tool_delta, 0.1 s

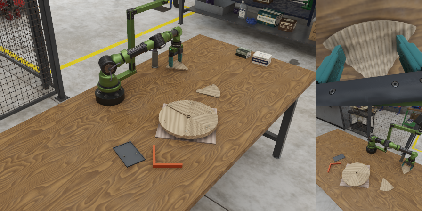R 132 1046 2037, 0 100 0, 64 0 77, 88. Camera 1079, 1 57 82, 100 -2 0

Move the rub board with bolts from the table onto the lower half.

R483484480500500497505
